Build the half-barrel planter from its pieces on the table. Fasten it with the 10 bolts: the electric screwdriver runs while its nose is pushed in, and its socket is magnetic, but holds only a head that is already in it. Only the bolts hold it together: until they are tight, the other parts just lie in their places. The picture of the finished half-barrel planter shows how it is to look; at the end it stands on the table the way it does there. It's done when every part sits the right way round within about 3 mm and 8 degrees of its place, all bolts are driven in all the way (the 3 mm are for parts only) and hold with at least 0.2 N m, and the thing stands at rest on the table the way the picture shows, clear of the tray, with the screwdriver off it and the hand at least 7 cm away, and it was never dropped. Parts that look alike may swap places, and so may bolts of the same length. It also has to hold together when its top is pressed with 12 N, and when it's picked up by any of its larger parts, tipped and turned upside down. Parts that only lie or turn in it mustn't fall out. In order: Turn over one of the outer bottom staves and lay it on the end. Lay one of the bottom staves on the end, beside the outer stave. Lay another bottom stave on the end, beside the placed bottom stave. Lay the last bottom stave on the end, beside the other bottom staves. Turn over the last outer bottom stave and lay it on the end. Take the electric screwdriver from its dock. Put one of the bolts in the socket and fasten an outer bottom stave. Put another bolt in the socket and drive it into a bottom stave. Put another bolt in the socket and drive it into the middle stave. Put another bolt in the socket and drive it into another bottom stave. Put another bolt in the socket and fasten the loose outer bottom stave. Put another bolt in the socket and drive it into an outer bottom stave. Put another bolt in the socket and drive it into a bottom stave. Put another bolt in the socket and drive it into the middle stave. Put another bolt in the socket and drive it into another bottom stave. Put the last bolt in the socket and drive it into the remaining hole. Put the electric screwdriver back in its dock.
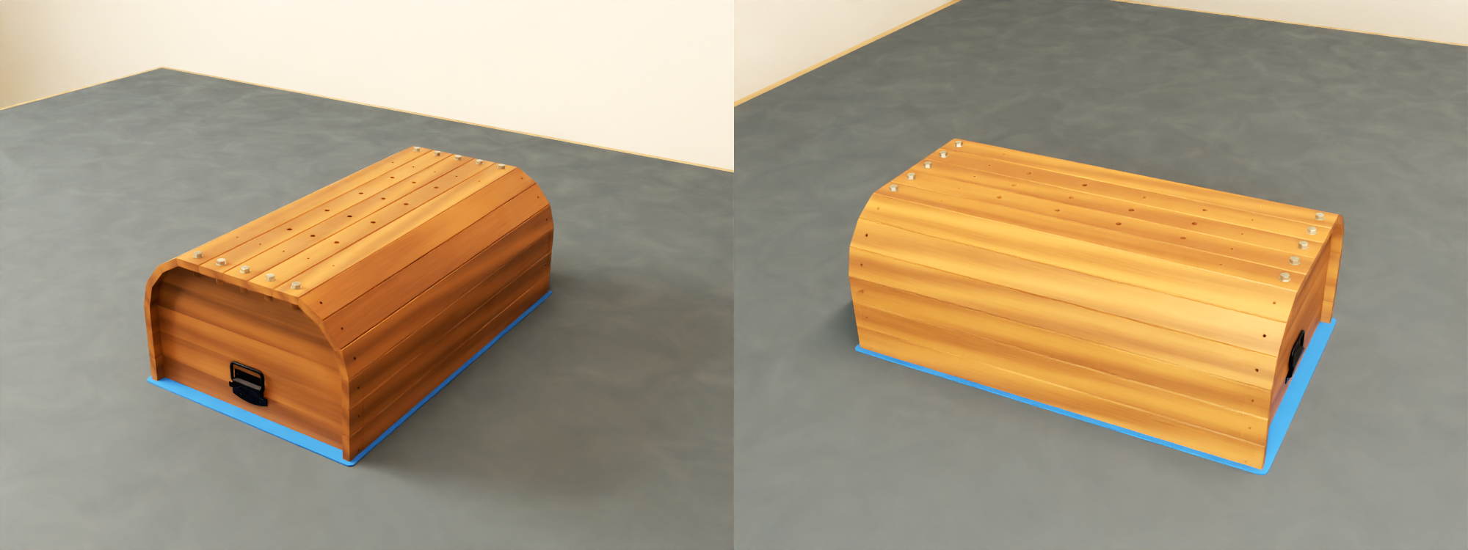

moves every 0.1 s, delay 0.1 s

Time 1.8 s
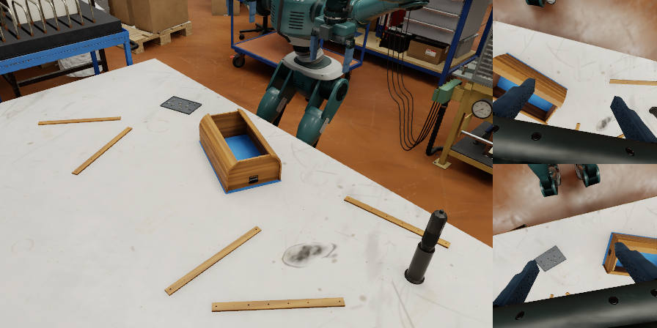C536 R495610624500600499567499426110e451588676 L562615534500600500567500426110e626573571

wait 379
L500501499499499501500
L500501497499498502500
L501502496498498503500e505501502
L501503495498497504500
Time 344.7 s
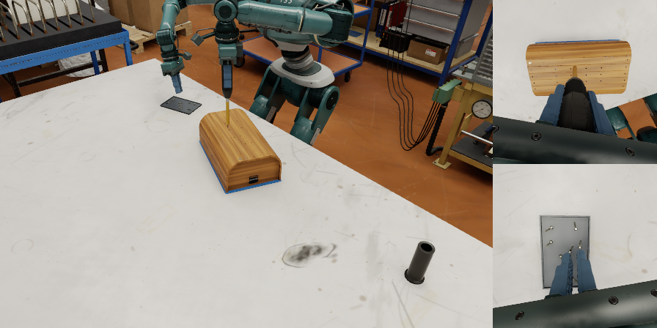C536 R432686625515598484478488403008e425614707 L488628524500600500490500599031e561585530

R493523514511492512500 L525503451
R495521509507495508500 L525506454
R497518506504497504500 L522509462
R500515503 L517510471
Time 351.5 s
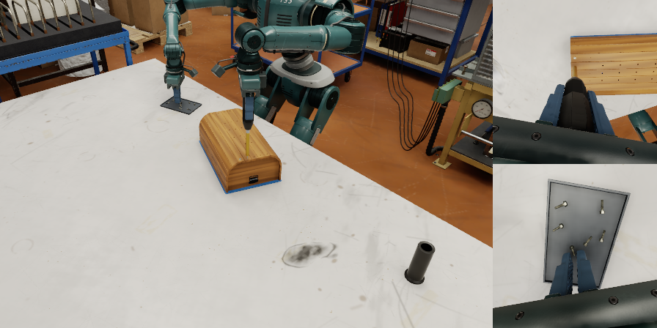C536 R430699630500600500490500401008e424618700 L503637497500600500490500599031e571592527

L500502501
L499502500
L499501500
L500501500
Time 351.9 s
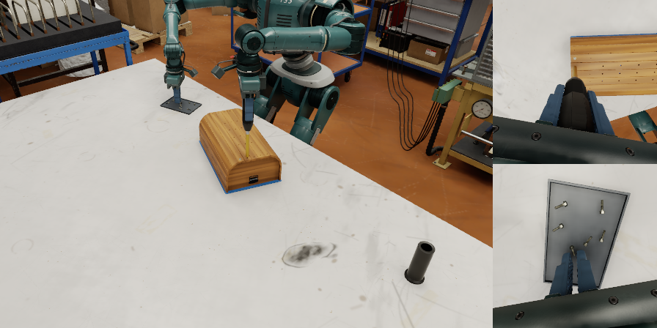C536 R430699630500600500490500401008e424618700 L503638497500600499490501599031e571592527

hold
hold
hold
hold
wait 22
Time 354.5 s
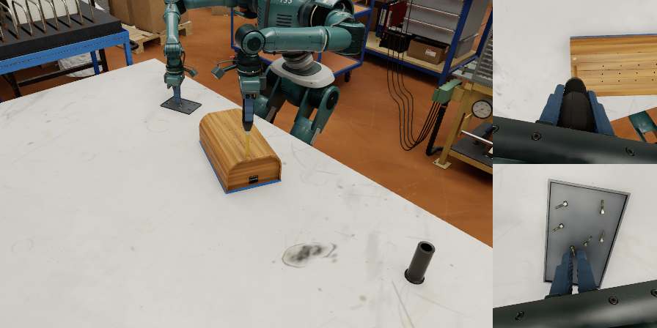C536 R430699630500600500490500401008e424618700 L503638497500600500490500599031e571592527

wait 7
L500501500
R501501500500499500500 L500502500
R501502500 L500504500
R501504500500499500500 L500505500
R500505500500499500500 L500505500
R500504500 L500505500
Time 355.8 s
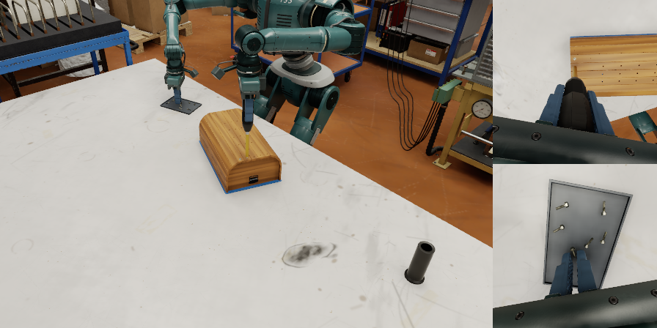C536 R430700630500600500491500400008e424618700 L503639497500600499490501599031e571592527

R500503500
hold
hold
R500500499500500500497
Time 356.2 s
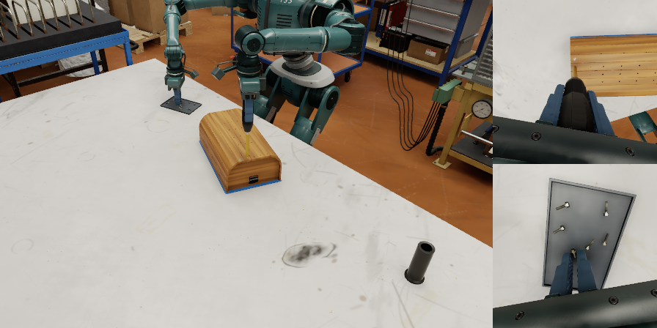C536 R430702630500600500492500400008e424619700 L503639497500600499490501599031e571592527

L500504500
hold
R500500500500500500497
hold
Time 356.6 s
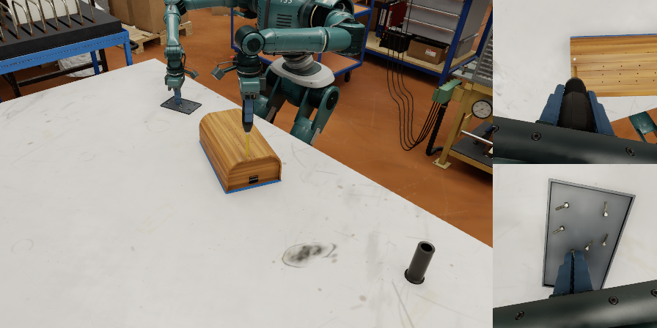C536 R430702630500600500492500400001e424619700 L503639497500600499490501599031e571592527

hold
R500500500500500500505
L500504500
hold
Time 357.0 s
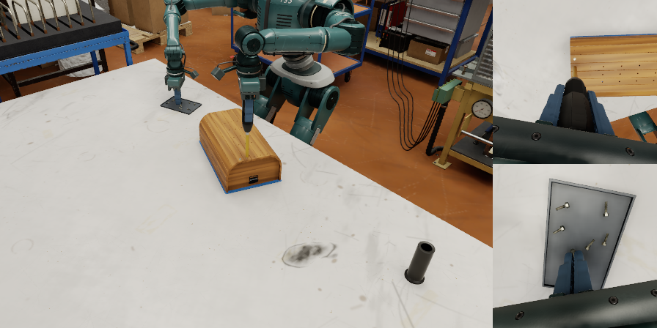C536 R430701630500600500492500400002e424619700 L503639497500600499490501599031e571593527

hold
hold
L500504500
hold
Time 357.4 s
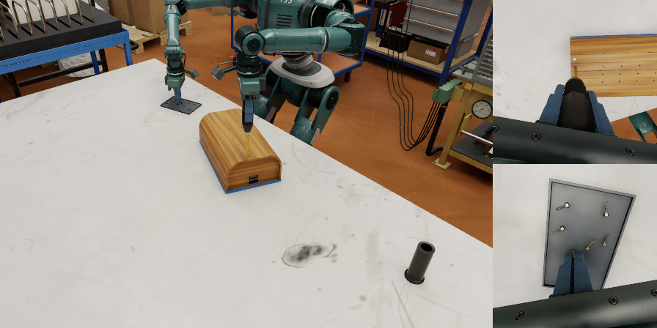C536 R430701630500600500492499400002e424619700 L503639497500600499490501599031e571593527

hold
hold
L500504500
hold
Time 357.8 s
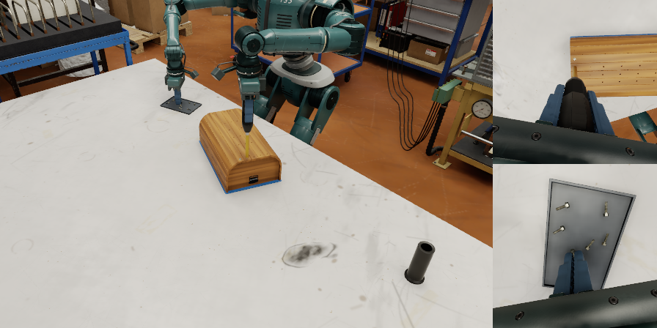C536 R430701630500600500492499400002e424619700 L503639497500600499490501599031e571593527

hold
R500499499 L500504500e501498500
R500496499
R500495500
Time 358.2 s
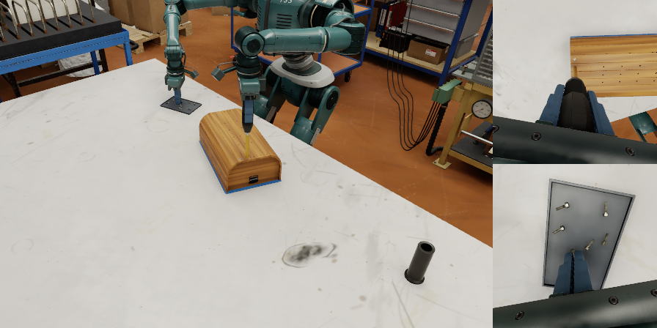C536 R430701630500600500492499400002e424619700 L503639497500600499490501599031e571592527

R500495500 L501504500
R500496500
hold
L500504500
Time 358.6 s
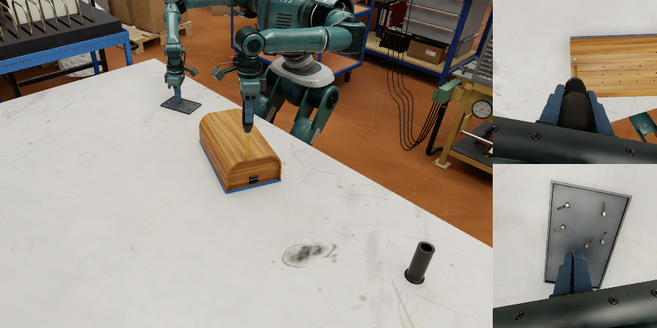C536 R430699630500600500492499400002e424618700 L503640497500600499490501599031e571592527

R500500499
hold
L500504501
hold
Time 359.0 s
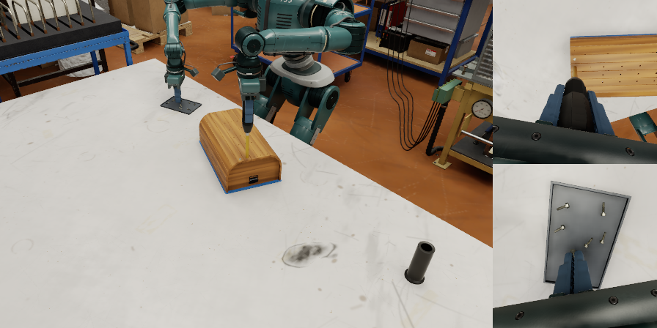C536 R430699630500600500492500400002e424618700 L503640497500600499490501599031e571592527

hold
R500500500 L500504500
hold
hold
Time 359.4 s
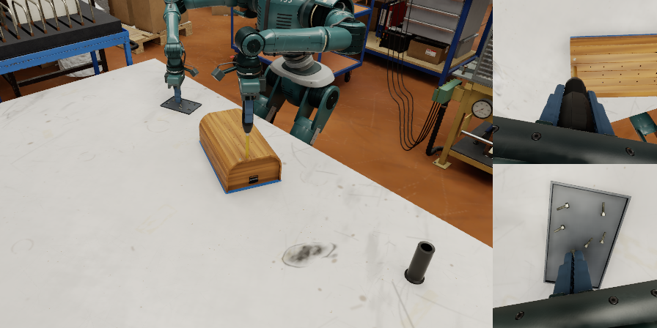C536 R430699630500600500492499400002e424618700 L503640497500600499490501599031e571592527

hold
L500504500
hold
hold
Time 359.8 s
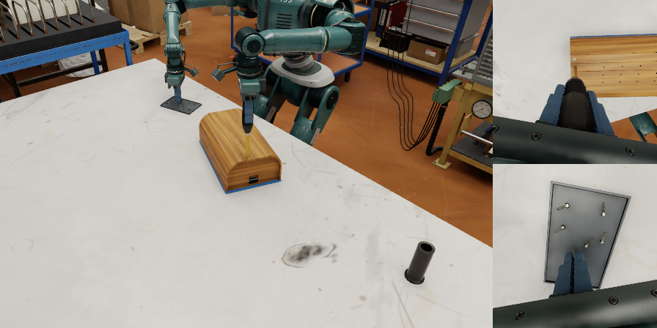C536 R430699630500600500492499400002e424618700 L503640497500600499490501599031e571592527

hold
hold
L501504501
hold
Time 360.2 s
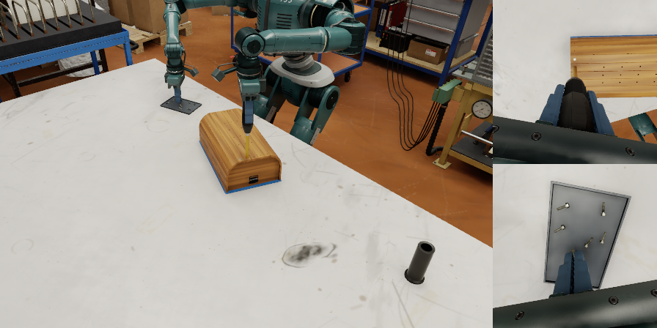C536 R430699630500600500492499400002e424618700 L503640497500600499489501599031e571592527

hold
L500504500
hold
L500503500
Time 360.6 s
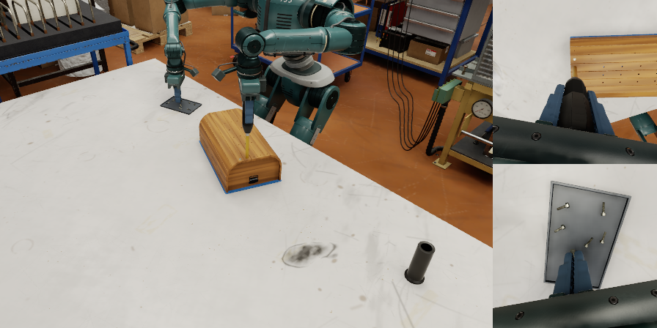C536 R430699630500600500492499400002e424618700 L503640497500600499490501599031e571592527

L500501500
L500499500
hold
hold
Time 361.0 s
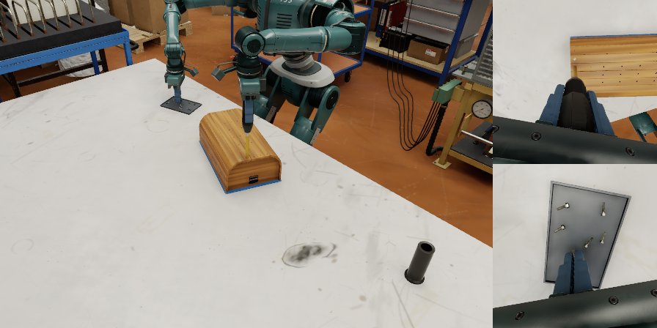C536 R430699630500600500492500400002e424618700 L503640497500600499490501599031e571592527

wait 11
R500499500
R500497499 L500501500
R501492497499501499500 L500500500
R503487494497503496500
R506483490493505493500 L500498501
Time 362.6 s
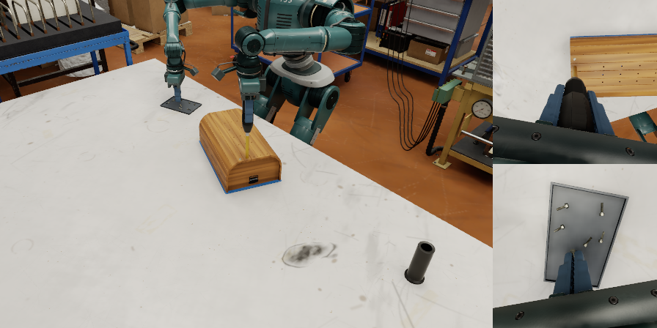C536 R430697630500600499491499400002e424617700 L503639497500600499490501599031e571592527

R509480484489508488500 L500497501
R513479479486511483500 L500494502
R515478475483514478500 L500491503
R517479472481516474500 L498486507
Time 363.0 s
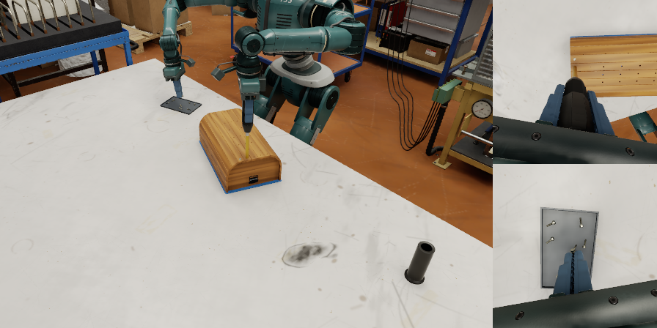C536 R434690623515598484479488403002e425616705 L503639497500600499490501599031e571592527

R518481471481516471500 L494485512
R518483469482515470500 L489486519500501500500
R517484468483514469500 L484486529500503500500
R517483468484513468500 L480485538500505500500
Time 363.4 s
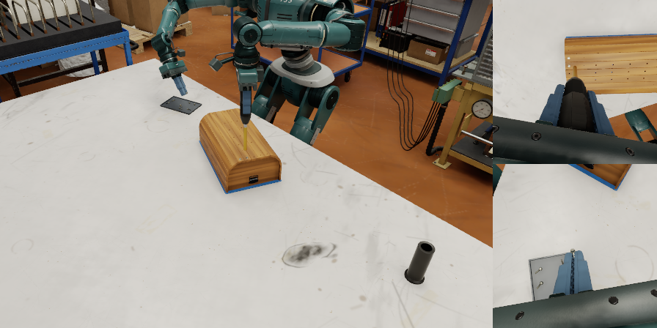C536 R441681611544577454451478416002e427621709 L500634502500600500490500600031e570590527

R517482470485511467500 L476485545500507500500
R517481472486509469500 L474488547500508500500e482490506
R516482474488506473500e506526488 L475492547501509500500
R515483476491504478500 L476494546501510500500
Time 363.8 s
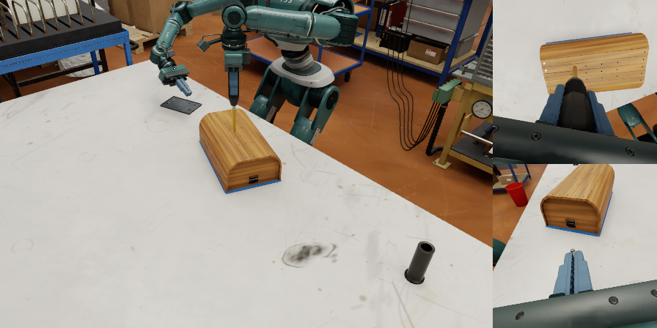C536 R448674598562540432430489429002e429632706 L491629520500600499499501600031e564586529

R512486480494503485500 L476495548500510500500
R510491485497502491500 L475495550500510500500
R506494491498501496500 L475494551500511501500
R504497495 L475495550500511501500
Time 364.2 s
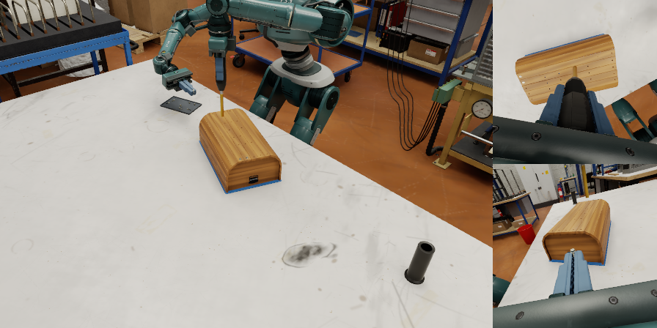C536 R453668590565518427425499433002e431639701 L481627540500600499514501599031e554584532

L476496548500510500500
R501500500 L477498548501509500500e470493518
L477499549501510500500
L476499549500509500500
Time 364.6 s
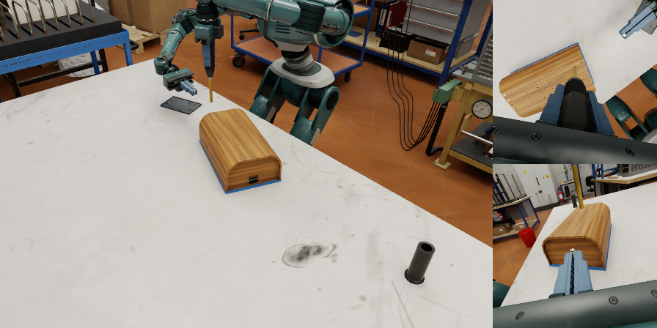C536 R454668589565517426425500434002e431640700 L470625560500600500528500596031e542581539

L475500549500508500500
L477503544500506501500
R500500500 L482504536500504501500
L487504526
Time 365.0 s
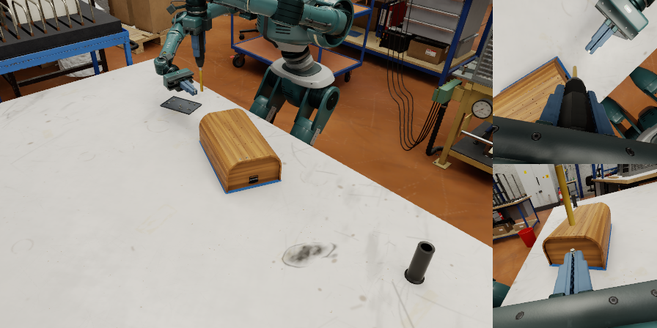C536 R454668589566517426425500433002e431640700 L462626578500600500539500592031e528580549

L491504516
L495503509
L498501503
hold
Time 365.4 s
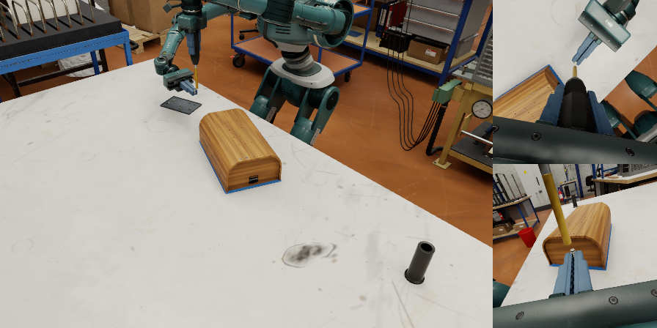C536 R454668589566517426425500433002e431640700 L456628588500600500541500591031e523581554

hold
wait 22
R501500500
R502499500
R504499499
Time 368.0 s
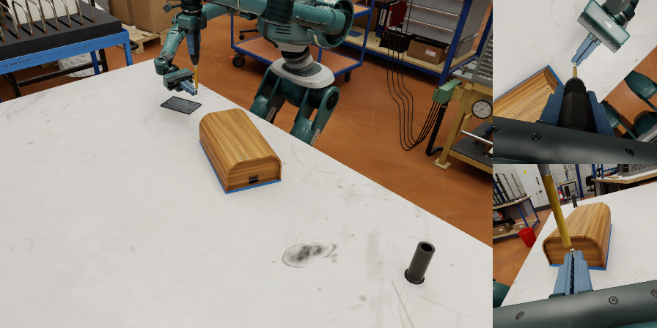C536 R454668589566517426425500433002e431640700 L456628588500600500541500591031e523581554

R505499499
R504498499
R503498500
R501497500
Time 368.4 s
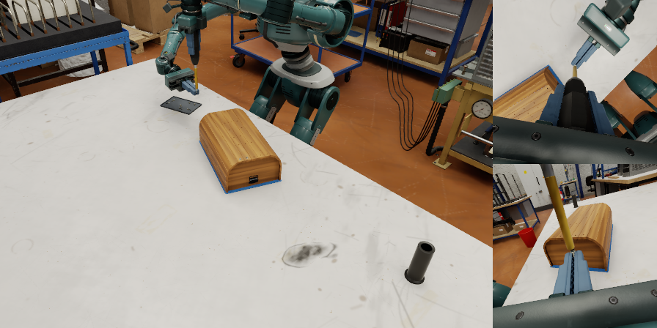C536 R456667588566517426425500433002e431640700 L456628588500600500541500591031e523581554

R500497500
hold
R500498500
L500499500500488500500
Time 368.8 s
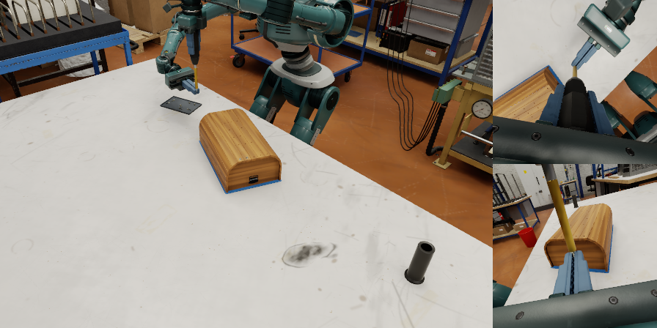C536 R456666588566517426425500433002e431639701 L456628588499600500541501591031e523581554

R500498500 L500499500500468499500
L500500500500452499500
L500500500500446500500
L500500500500445500500
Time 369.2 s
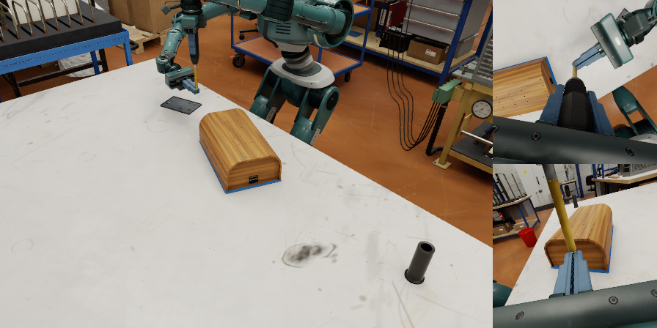C536 R456666588566517426425500433001e431639701 L456628588500600500502500600031e523579554

L500500500500445500500
hold
L501499500500507500500
L501499499500535500500e499502498
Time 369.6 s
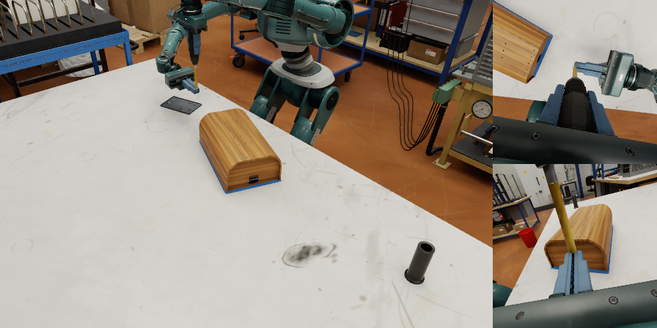C536 R456666588566517426425500433002e431639701 L456628588500600500439500579031e524577555

L500499499500544500500
L500499500500535500500
L500499500500518500500
R500500500
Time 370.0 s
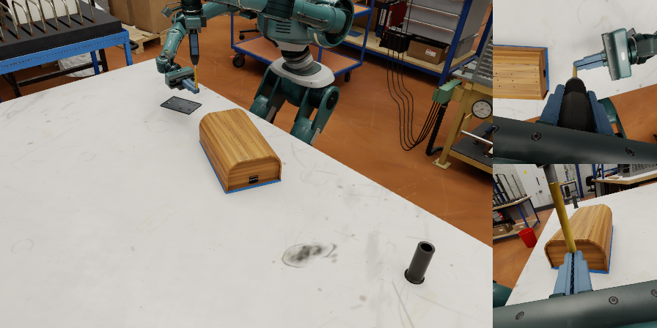C536 R456666588566517426425500433002e431639701 L456628588500600500485500599031e523578554

hold
hold
hold
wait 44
R501500500500500500514
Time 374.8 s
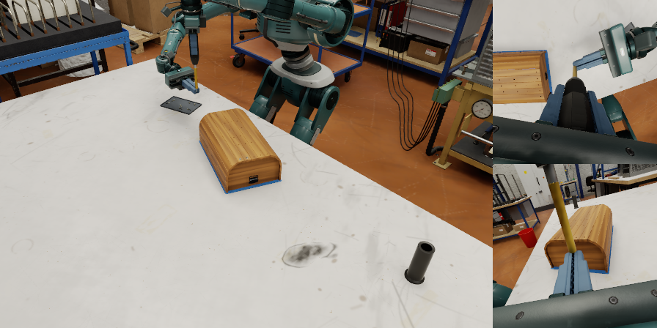C536 R456666588566517426425500433002e431639700 L456628588500600500490500599031e523579554

R501500500500500500510
hold
R500500500
hold
R499500501
R498500502
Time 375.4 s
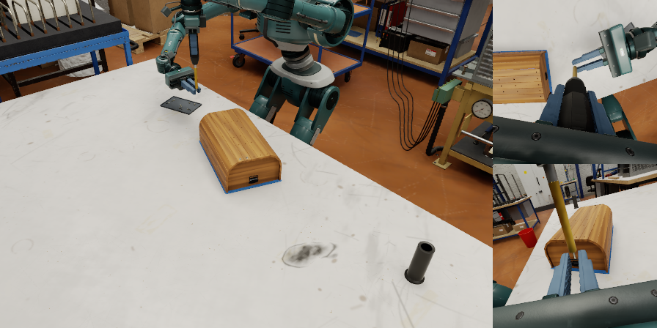C536 R456666588566517426425500433012e431639700 L456628588500600500490500599031e523579554

R495501505
R492501509500500500497 L502499498
R489501514500500501500 L505499493
R487501517500499504500 L509499485
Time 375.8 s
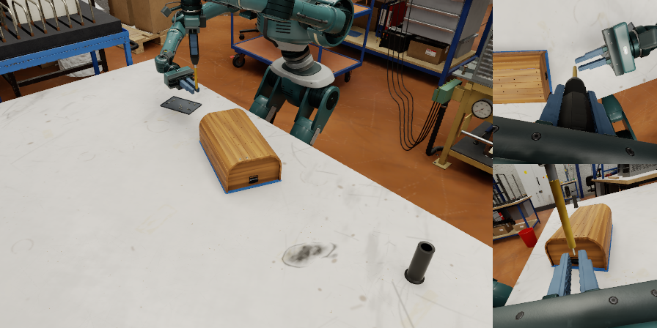C536 R455666590566517426425500433012e431638702 L456628588500600500490500599031e523579554

R484503520500498510500 L515499476
R482506521501496517500 L520500467
R482508523501493524500 L524500458
R483510524501490530500 L527500453
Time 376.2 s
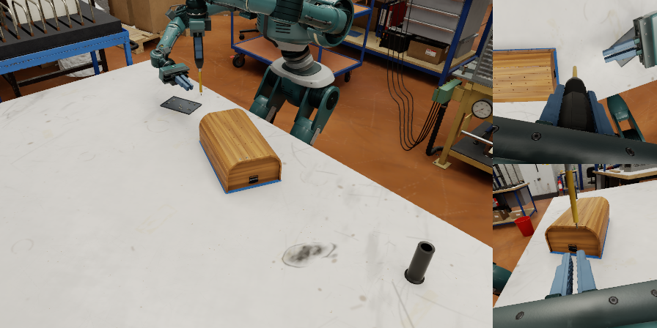C536 R448668598565526428428490431008e431634708 L462628579500600500490500599031e530579547

R483512523501488534500 L529500450
R483513523502486535500 L530500449
R483513523503483535500 L531499447
R482514524504480535500e496481502 L531498447e538503485
